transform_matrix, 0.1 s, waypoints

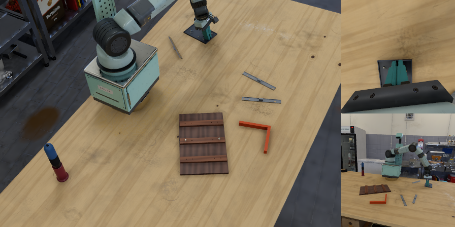R 135 517 21, 20 7 -98, -6 -99 -8, 5. Camera 917 -1001 1465, -37 53 -77, 86 51 -6
matrix: 0.977 -0.064 0.202 0.135 -0.079 -0.994 0.070 0.517 0.196 -0.084 -0.977 0.021; gripper: 0.005

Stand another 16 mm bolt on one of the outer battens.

matrix: 0.977 -0.064 0.202 0.140 -0.080 -0.994 0.070 0.508 0.196 -0.084 -0.977 0.041; gripper: 0.003
